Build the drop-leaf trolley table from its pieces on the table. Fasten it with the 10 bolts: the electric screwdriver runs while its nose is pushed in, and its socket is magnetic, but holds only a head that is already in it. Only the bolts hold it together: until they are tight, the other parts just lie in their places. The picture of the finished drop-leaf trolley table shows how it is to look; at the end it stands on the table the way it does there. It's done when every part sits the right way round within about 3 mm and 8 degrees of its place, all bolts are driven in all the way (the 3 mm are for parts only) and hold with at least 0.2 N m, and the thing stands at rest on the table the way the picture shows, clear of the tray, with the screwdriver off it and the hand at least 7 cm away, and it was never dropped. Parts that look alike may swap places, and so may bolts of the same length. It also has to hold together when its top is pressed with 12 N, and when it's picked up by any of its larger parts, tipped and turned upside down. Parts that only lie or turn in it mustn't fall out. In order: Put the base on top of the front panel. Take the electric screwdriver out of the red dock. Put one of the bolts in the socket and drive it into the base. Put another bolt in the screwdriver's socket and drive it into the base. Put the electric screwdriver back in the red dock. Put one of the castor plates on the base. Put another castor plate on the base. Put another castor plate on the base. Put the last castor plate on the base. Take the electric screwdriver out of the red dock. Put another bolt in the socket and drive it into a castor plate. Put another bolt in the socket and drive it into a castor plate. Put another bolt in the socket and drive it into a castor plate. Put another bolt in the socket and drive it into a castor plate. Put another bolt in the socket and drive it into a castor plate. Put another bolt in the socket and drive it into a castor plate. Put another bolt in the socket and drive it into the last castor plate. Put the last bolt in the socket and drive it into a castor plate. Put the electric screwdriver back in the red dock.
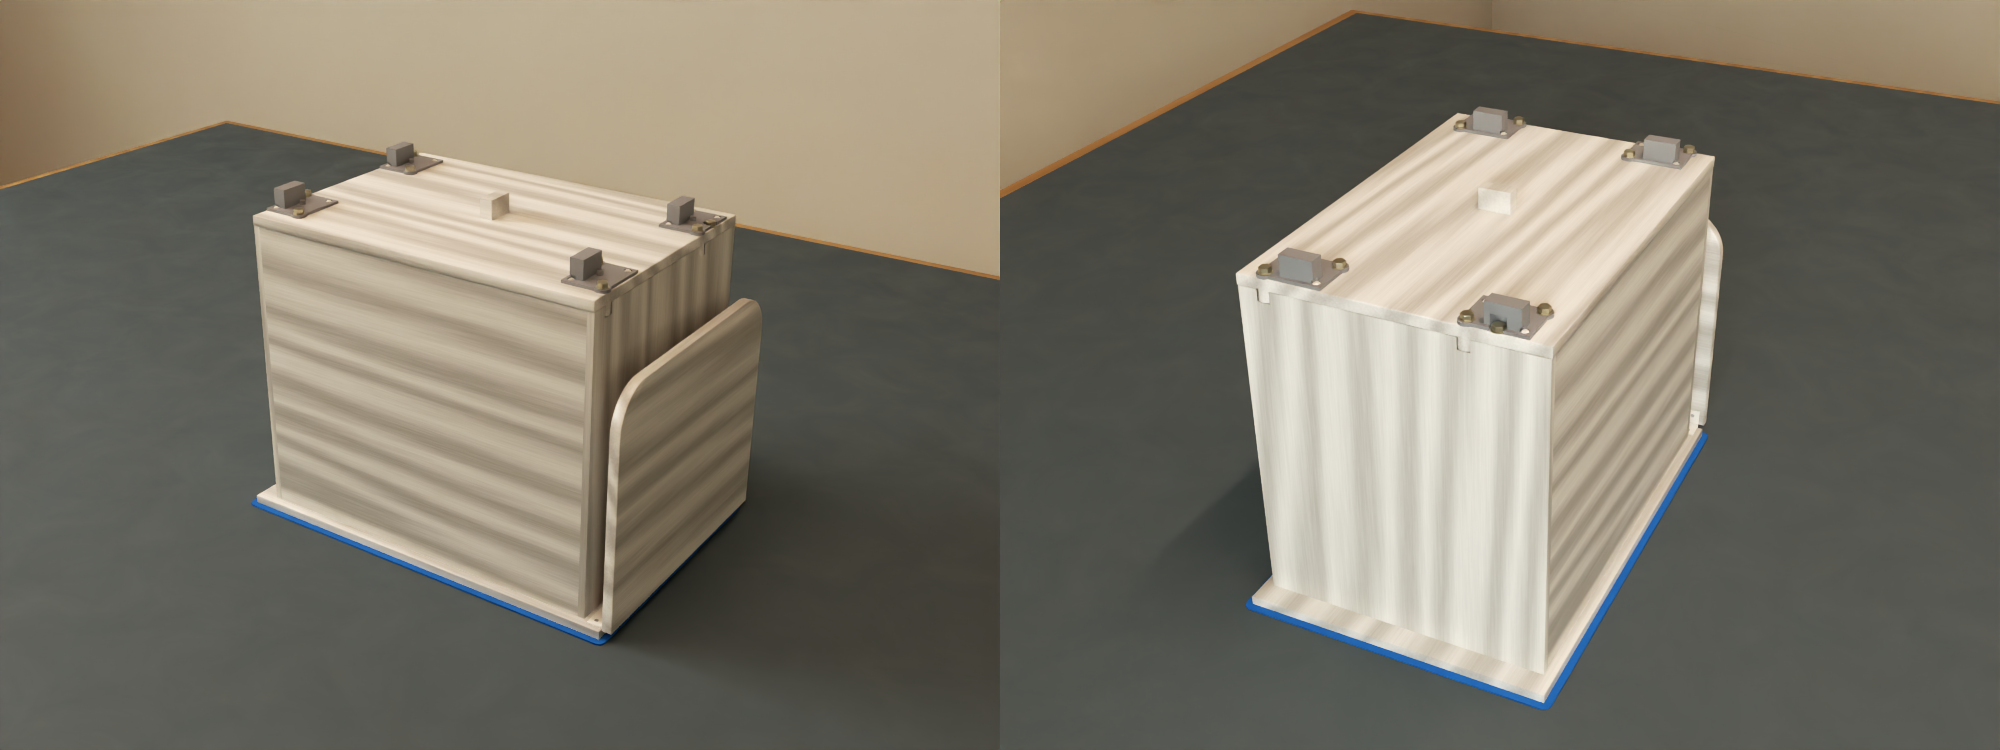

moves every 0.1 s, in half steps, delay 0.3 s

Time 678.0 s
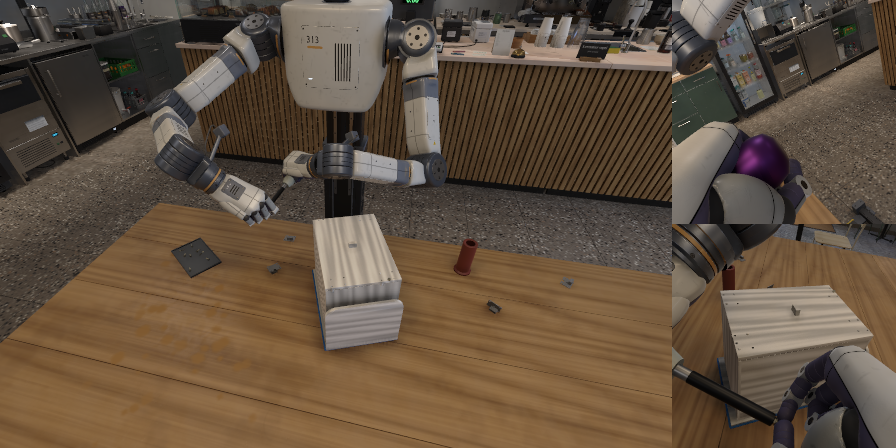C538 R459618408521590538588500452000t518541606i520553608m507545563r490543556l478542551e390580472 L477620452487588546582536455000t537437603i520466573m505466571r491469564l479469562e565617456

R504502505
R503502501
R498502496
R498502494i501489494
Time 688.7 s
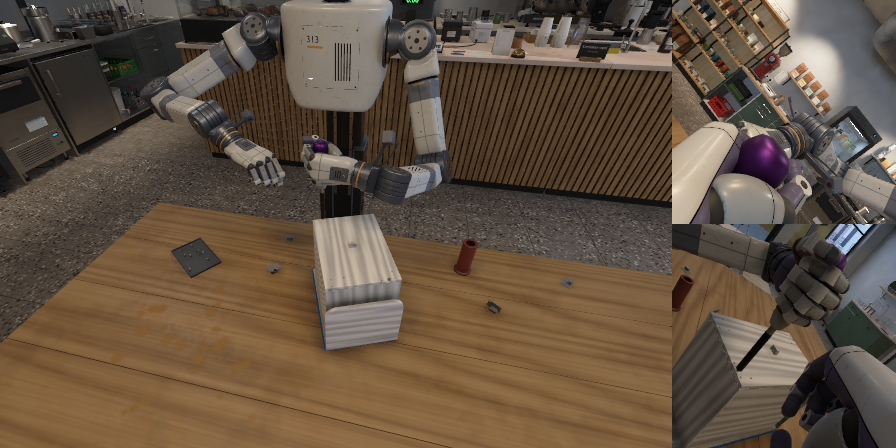C538 R463610424529594481579466449004t518533606i518561608m507543574r490540566l479540559e373581503 L486585430449491585585511552000t537437603i520466573m505466571r491469564l478469561e574620466

L500508500r499490490
Li502489481
L498508501
hold
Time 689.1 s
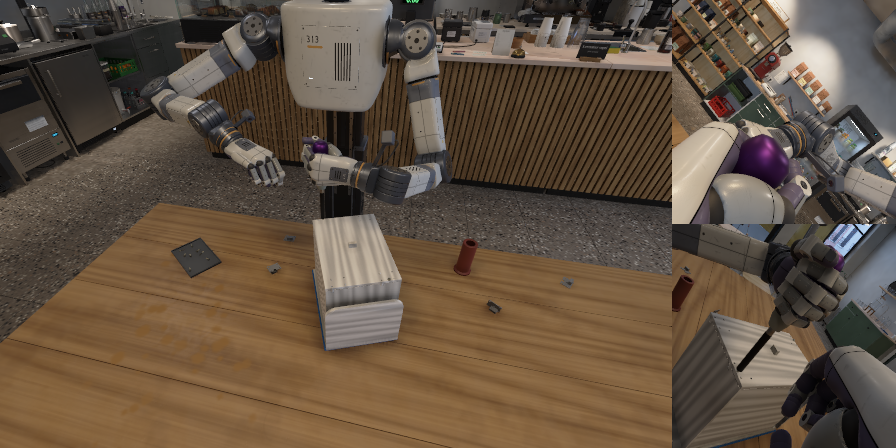C538 R463610424529594481579466449004t518533606i518561608m507543574r490540566l479540559e373581503 L485585431449492586585511552000t536437603i519466573m505466571r491469564l478469562e574620466

L498508501
L498508501
Lr500490490
L498508501
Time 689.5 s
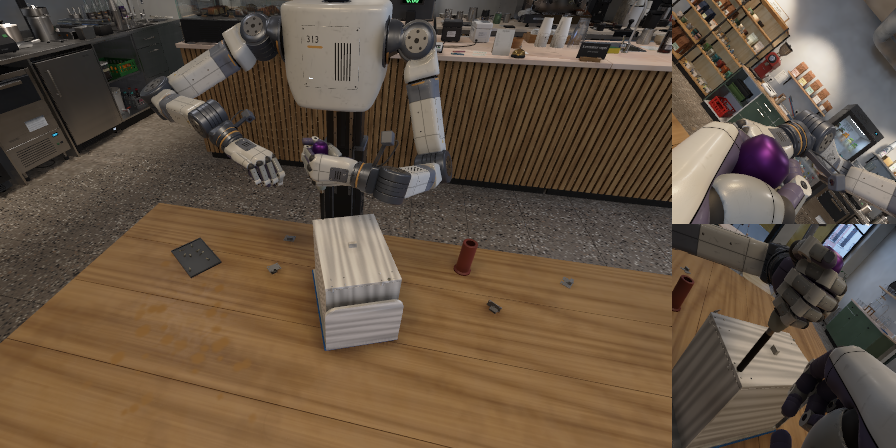C538 R463610424529594481579466449004t518533606i518561608m507543574r490540566l479540559e373581503 L485586431449493585585511552000t536437603i519466573m505466571r491469564l478469561e574620466

hold
L500510500i503490481
hold
hold
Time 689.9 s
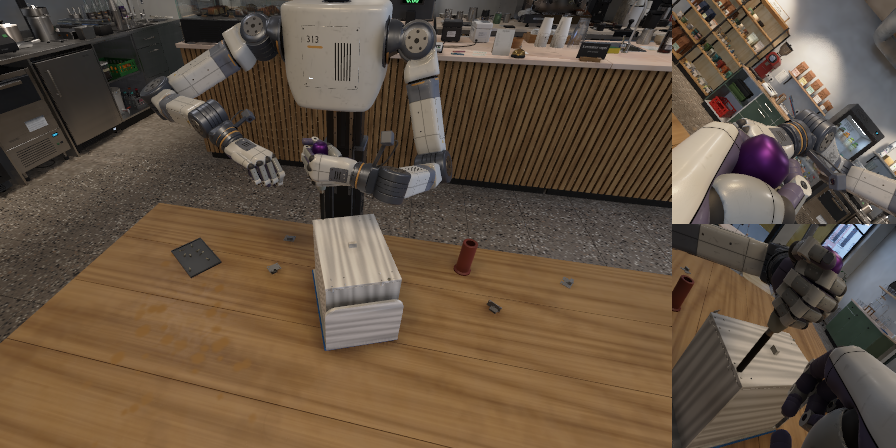C538 R463610424529594481579466449004t518533606i518561608m507543574r490540566l479540559e373581503 L485586431449493585585511552000t536437603i519466573m506466571r491469564l478469561e574620466

hold
Lt498490494r499490490
L498508501
L498510501
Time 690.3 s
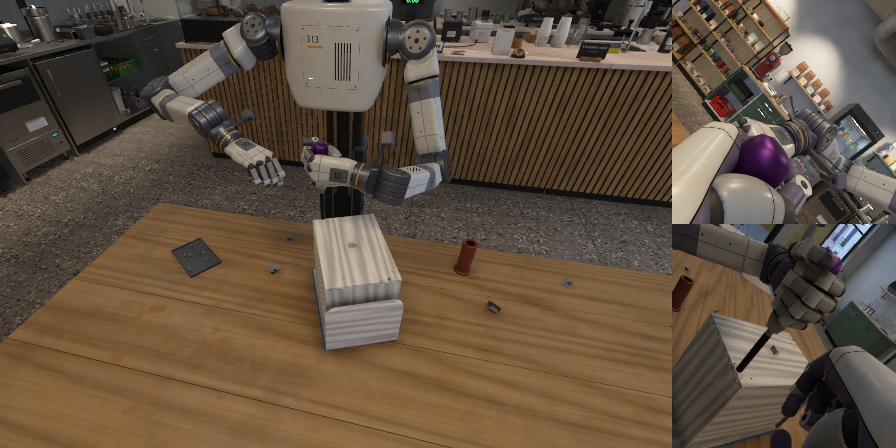C538 R463610424529594481579466449004t518533606i518561608m507543574r490540566l479540559e373581503 L485586431449493586585511552000t537437603i520466573m506466571r491469564l478469562e574620466

hold
Li502489481r498490491
hold
hold
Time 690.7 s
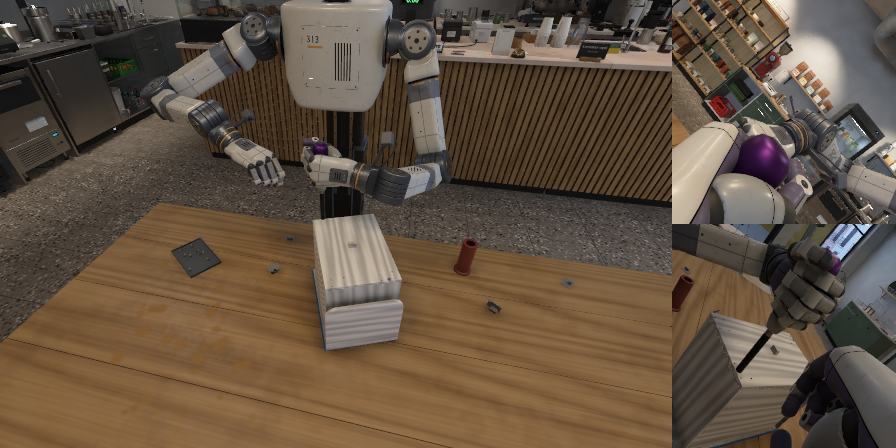C538 R463610424529594481579466449004t518533606i518561608m507543574r490540566l479540559e373581503 L485587431449493586585511552000t537437603i520466573m506466571r491469564l478469561e574621466

L499510498r499490490
hold
hold
hold
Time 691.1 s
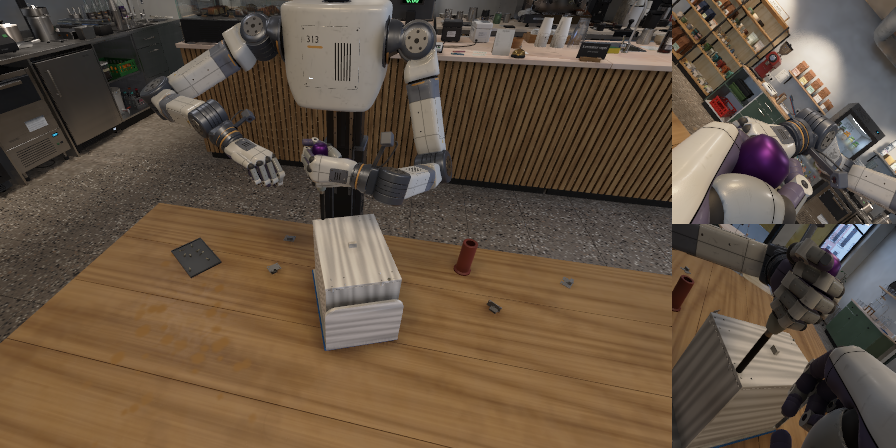C538 R463610424529594481579466449004t518533606i518561608m507543574r490540566l479540559e373581503 L485587431449493586585511552000t537437603i520466573m506466571r491468565l478469562e574621466

hold
Li501489481
L500510500t497489494
hold
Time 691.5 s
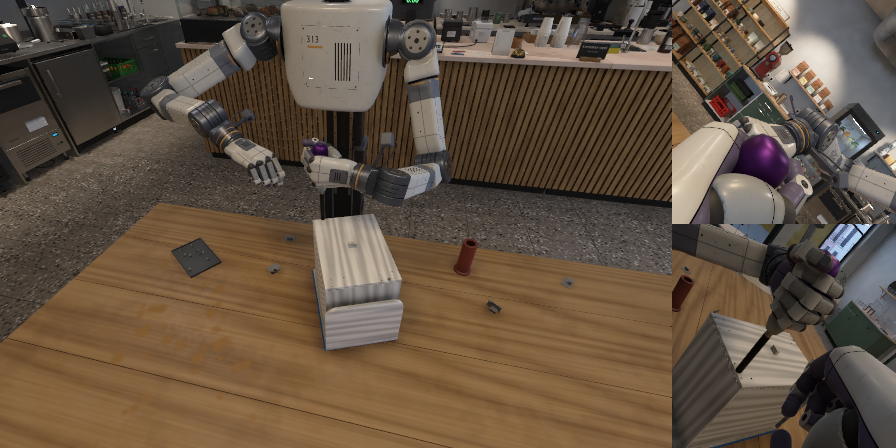C538 R463610424529594481579466449004t518533606i518561608m507543574r490540566l479540559e373581503 L485587431449493586585511552000t537437603i520466573m506466571r491468564l478469562e574621466

hold
Lt497489493l498489488
hold
hold
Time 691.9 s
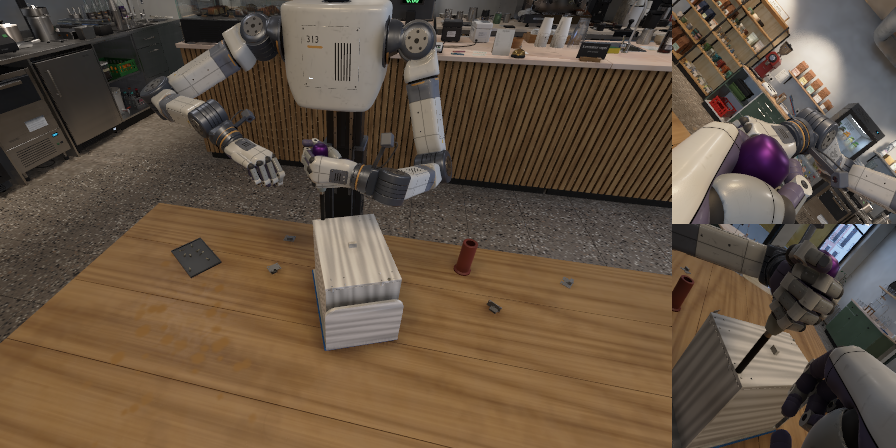C538 R463610424529594481579466449004t518533606i518561608m507543574r490540566l479540559e373581503 L485587431449493586585511552000t537437604i519465573m506466571r491468564l478469562e574621467

L497510499t497489493
Li502490481l499488488
hold
L500510500
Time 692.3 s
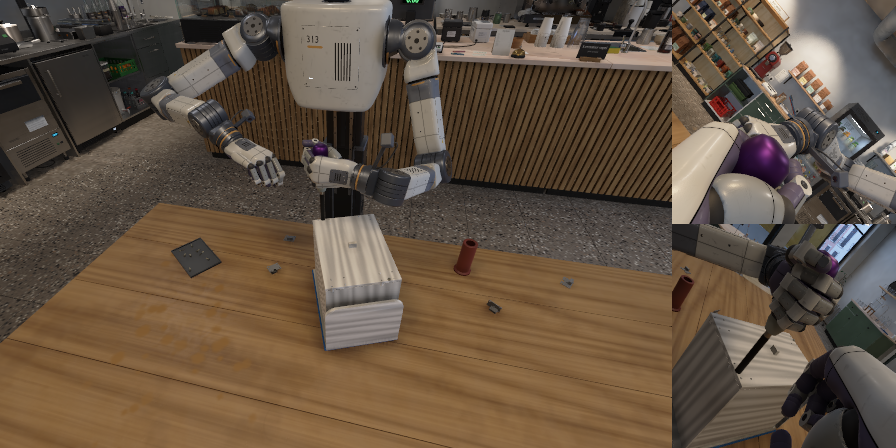C538 R463610424529594481579466449004t518533606i518561608m507543574r490540566l479540559e373581503 L485587431449493586585511552000t537437603i519465573m506466571r491468564l478470561e574621467

hold
hold
Lm501492483l499489487
hold
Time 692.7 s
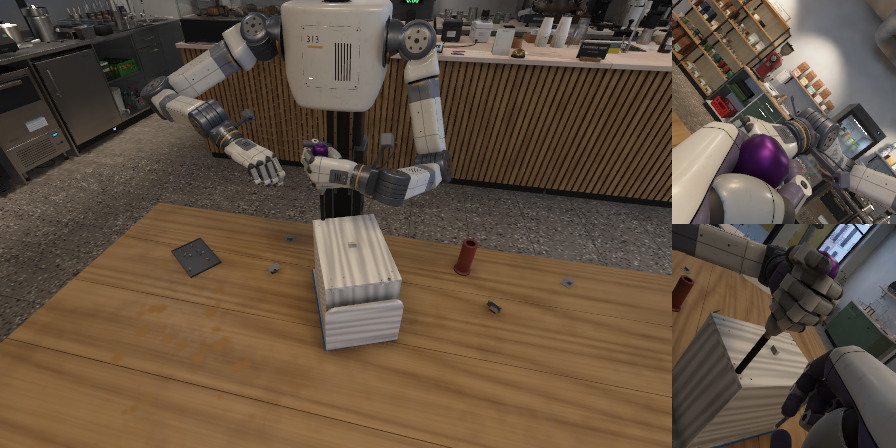C538 R463610424529594481579466449004t518533606i518561608m507543574r490540566l479540559e373581503 L485587431448494585585511552000t537437603i519465573m506466571r491468565l478469562e574621467

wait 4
Lt497489492
Lm502492484
Li503490481
hold
Lt497490494
hold
Lr499490489
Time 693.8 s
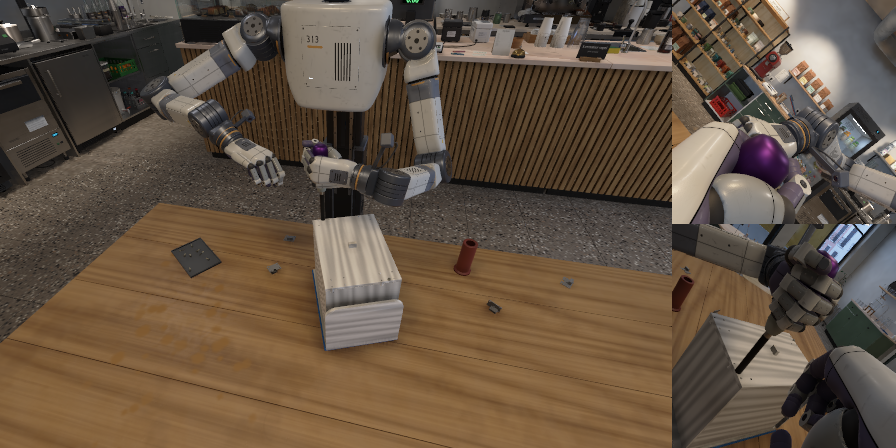C538 R463610424529594481579466449004t518533606i518561608m507543574r490540566l479540559e373581503 L485587431449494586585511552000t537436602i520466573m505466571r491468564l478469561e574621467

hold
hold
Lt497490494i502490481
Ll500488487
hold
hold
Lr499490490
hold
Ll499489488
hold
hold
Ll499489488
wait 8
Ll498489488
hold
Li501489481
Ll499489488
hold
hold
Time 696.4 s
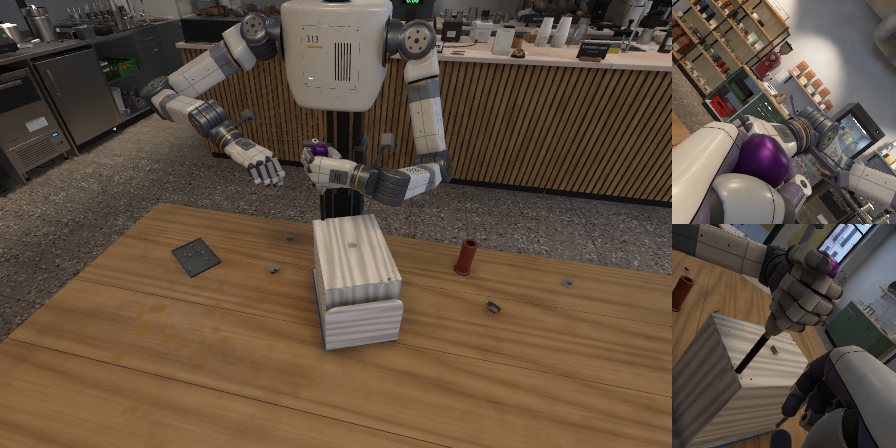C538 R463610424529594481579466449004t518533606i518561608m507543574r490540566l479540559e373581503 L485587431449494586585511552000t536436602i519466573m505466571r490469564l479469561e574621467

Lr498490490
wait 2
Li502490481
Ll500488488
Lr499490490
hold
Ll499489488
Ll500489488
R497498499 L499506498l500490488
R493488503 L499496498
R489478509 L499482498
R483466516 L500468500l499490488
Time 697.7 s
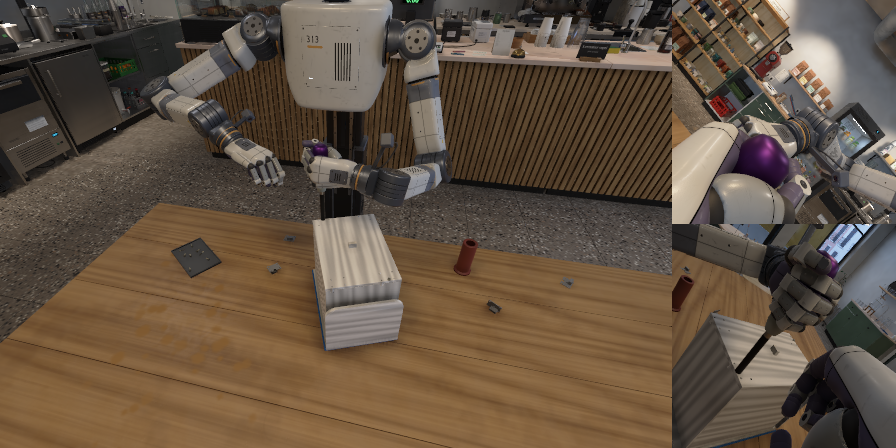C538 R463610424529594481579466449004t518533606i518561608m507543574r490540566l479540559e373581503 L485587431449494586585511552000t536436602i519466573m505466571r491469564l479469562e574621467

R478456520 L501452502503496501500i503490481
R472450525 L506446504503490501500
R471448528 L518450501503480501500
R472446525 L540466496500470500500
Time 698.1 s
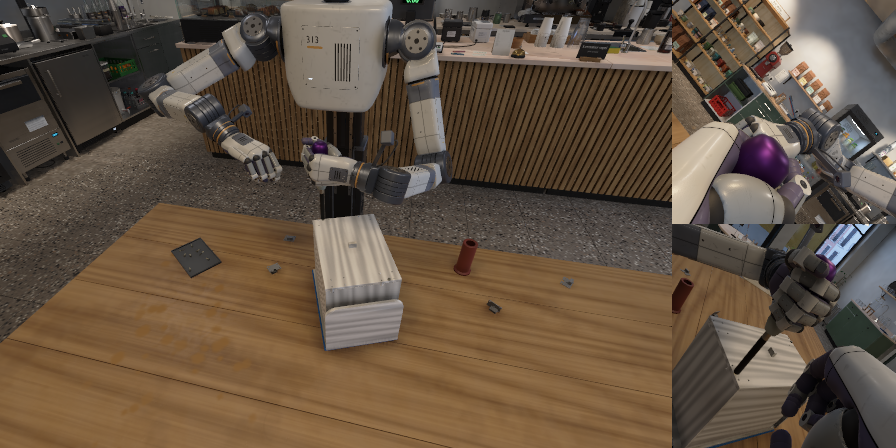C538 R460605426529594481579466449004t518533606i518561608m507543574r490540566l479540559e370576506 L485583431449491585585510552000t536436602i519466573m505466571r491469564l478469561e574620465

R472448521 L566478491500462500500
R476454519 L590486488500460500500m501491485
R482462519 L605488486500460500500r500490491e566498578
R485470515 L613490484500462500500
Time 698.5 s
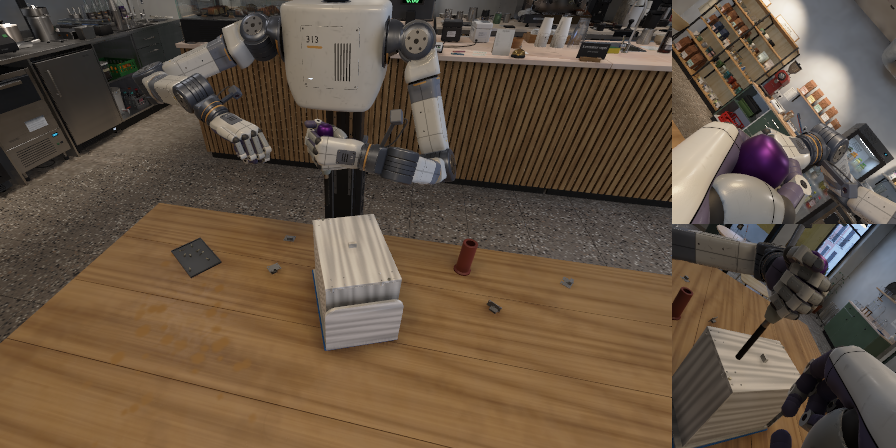C538 R454595431529594481579466449004t518533606i518561608m507543574r490540566l479540559e366569512 L490574430436491576575510565000t536436602i520466573m505466571r491469564l478469561e582620472

R489480511 L615494484500464500500
R493490505 L616494481500464500500t498490494
L612494483498462501500r499490490
L608498482498460501500i502490481
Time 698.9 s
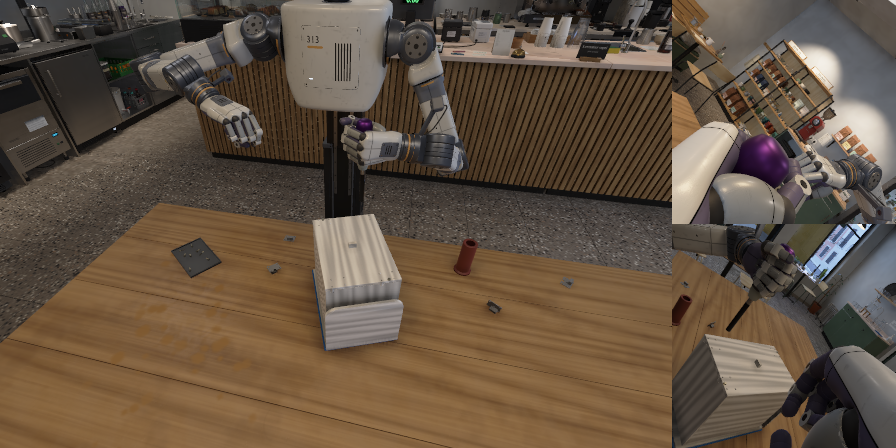C538 R450587434529594481579466449004t518533606i518561608m507543574r490540566l479540559e364564516 L510572426417490555555510583000t536436602i520466573m505466571r491468564l478469561e595619488

L604504484500460500500
L602510485500462500500
L604518484499462498500
L604530484500460500500m502492485
